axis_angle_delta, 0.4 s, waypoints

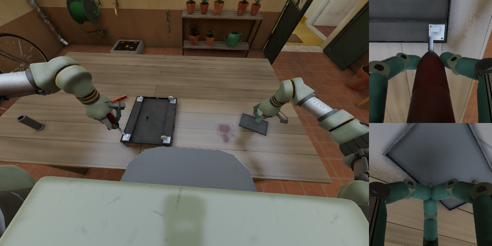R 520 -384 787, 9 5 -99, 2 100 5, 0, tips 0 -8 132, 7 4 132, -6 4 132. L 359 332 915, 0 -2 -100, -86 -51 1, 25, tips 0 22 145, 15 -13 144, -18 -7 144. Base. Camera 94 5 1367, 53 4 -85, 7 -100 0

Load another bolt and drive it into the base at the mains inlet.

right position: 0.0 0.0 0.0; thumb: 0.0 0.3 -0.1; index: -0.4 -0.2 -0.3; middle: 0.3 -0.2 -0.2
left position: -0.2 0.0 3.0; rotation: -0.89 0.19 -0.41 0.2; gripper: 1.0; thumb: 0.1 -2.0 -1.0; index: -2.4 1.9 -1.9; middle: 2.8 1.3 -1.9
